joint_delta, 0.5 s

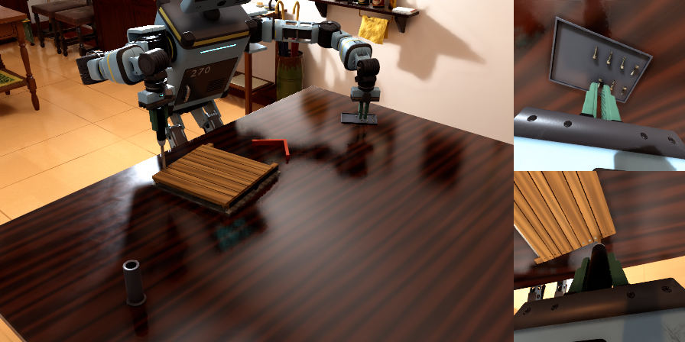R joints 132 66 -84 88 -87 105 12, 520 -462 209, 1 -1 -100, 17 -99 1, 29. L joints 121 50 -101 69 -86 79 160, 609 417 30, 0 0 -100, 63 77 0, 9. Torso joints 332. Base. Camera 1921 -1150 920, -69 53 -50, 61 79 0

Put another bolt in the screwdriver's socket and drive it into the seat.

R494503498502500492499471 L491494500493498492484501 B500500500
